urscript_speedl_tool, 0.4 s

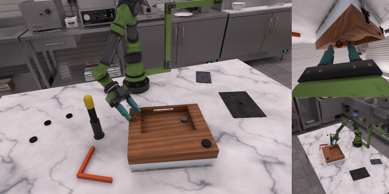R -79 468 539, 61 59 -53, 65 0 76, 44. Camera 592, -3 58 81, 100 5 0

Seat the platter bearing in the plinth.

speedl(in_tool([-0.015, 0.004, 0.006, 0.00, 0.69, 0.00]), a=5)
rq_move(134)
